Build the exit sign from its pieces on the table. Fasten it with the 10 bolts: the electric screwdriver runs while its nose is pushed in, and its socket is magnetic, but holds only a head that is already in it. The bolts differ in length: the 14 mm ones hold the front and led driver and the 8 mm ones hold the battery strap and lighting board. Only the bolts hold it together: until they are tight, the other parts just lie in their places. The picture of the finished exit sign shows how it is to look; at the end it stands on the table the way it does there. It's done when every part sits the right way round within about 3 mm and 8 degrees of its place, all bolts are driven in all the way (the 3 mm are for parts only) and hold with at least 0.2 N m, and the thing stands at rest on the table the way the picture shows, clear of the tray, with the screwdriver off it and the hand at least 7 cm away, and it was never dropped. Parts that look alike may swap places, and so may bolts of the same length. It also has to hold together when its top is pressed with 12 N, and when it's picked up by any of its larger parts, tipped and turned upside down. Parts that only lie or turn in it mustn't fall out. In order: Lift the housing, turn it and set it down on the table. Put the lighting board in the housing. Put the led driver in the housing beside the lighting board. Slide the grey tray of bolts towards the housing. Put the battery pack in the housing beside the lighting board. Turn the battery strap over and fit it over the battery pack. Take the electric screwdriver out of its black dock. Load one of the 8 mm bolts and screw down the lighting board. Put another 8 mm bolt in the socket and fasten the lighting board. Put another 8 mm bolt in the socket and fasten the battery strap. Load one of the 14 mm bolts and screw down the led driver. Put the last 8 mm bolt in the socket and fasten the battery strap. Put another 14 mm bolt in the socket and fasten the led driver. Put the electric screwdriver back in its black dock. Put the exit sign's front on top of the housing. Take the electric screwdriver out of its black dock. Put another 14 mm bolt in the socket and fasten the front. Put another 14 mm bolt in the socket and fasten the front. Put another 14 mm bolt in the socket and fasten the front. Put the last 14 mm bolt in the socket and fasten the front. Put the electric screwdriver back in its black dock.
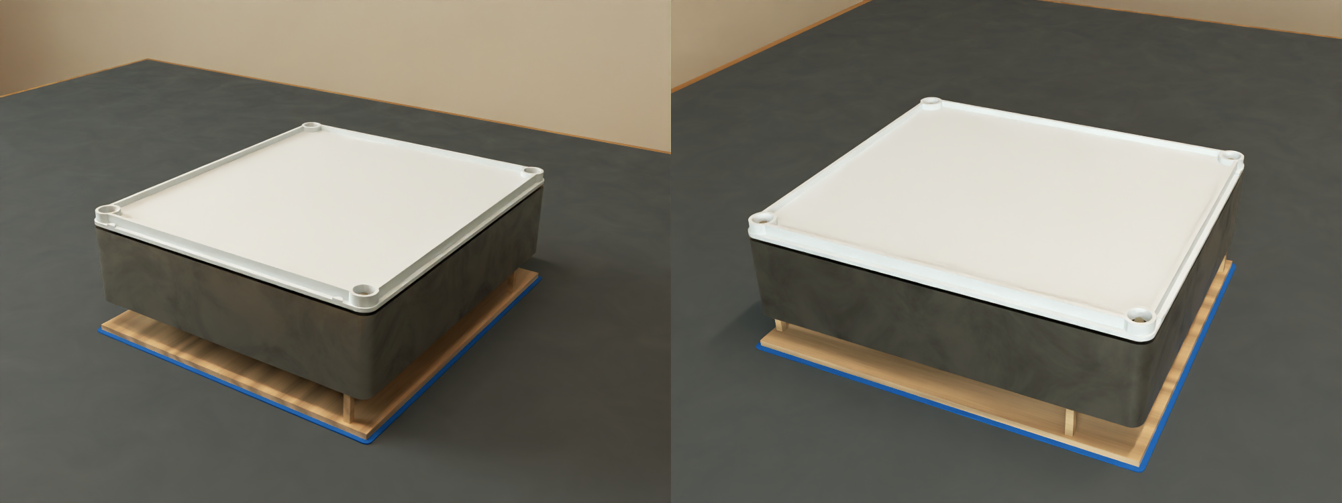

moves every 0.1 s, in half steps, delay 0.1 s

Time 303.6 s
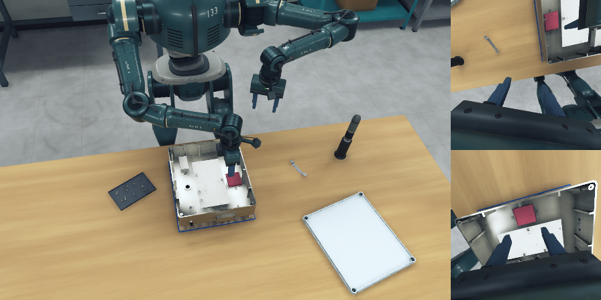C552 R513773446500600499516499401062e440720464 L543742486500600499403500522060e606683528

R422454521502534502500e423496485
R414464522502538500500
R410466520500538500496
R408468519500538502500e412488498
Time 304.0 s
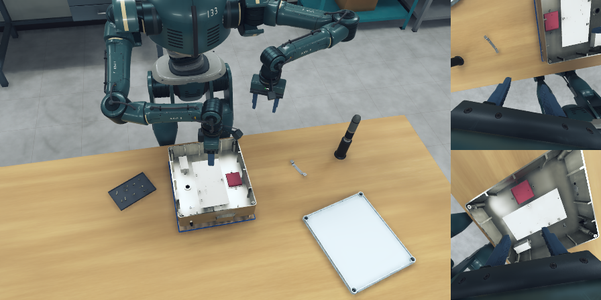C552 R496763450500600499491499400064e424719461 L543742486500600499403500522060e606683528

R408468519502540502500e410470498
R408468521502540502500e406458499
R408468521502538500500
R408468521502538500500
